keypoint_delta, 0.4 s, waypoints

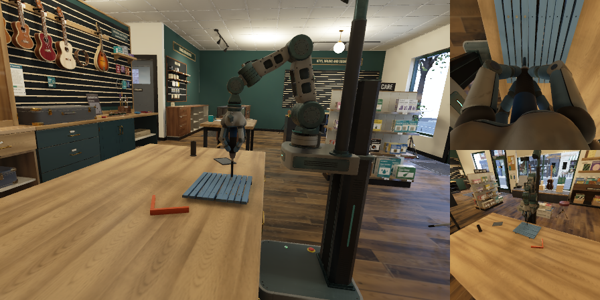R 41 208 1014, 0 100 0, -57 0 82, 25, tips 0 -23 155, 22 0 156, 0 21 155, -22 0 156. Base. Camera 398, 1 21 98, 100 -4 0

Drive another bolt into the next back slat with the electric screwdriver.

R468493415491500511508500487t501513494i472500482m503475485r527500484 B500500500
